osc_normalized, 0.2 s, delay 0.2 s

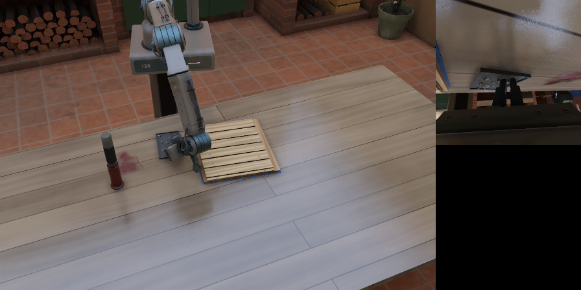R 521 7 22, -60 -46 -65, 61 -79 0, 6. Base. Camera 1711 56 1097, -74 8 -66, 12 99 0

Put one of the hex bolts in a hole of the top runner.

[0.086, 0.215, 0.089, 0.145, -0.179, -0.002, 0.94, 0.000, 0.000, 0.000]
